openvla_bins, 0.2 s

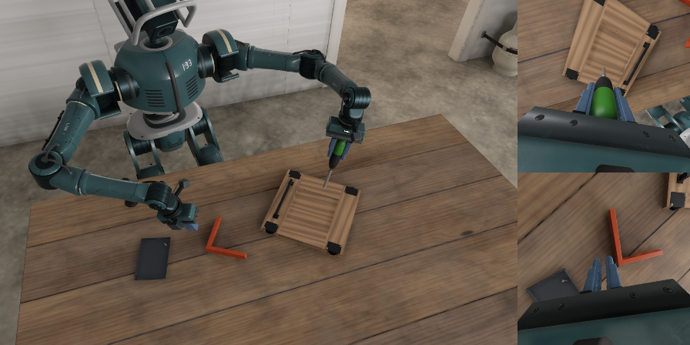R -210 170 1212, 29 51 81, 95 -4 -32, 10. L 250 -59 1235, -15 74 66, -97 -22 3, 32. Base. Camera 1847, 0 -68 -73

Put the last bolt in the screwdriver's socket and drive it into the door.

120 130 129 117 108 112 23 156 129 143 137 127 107 0 128 128 128
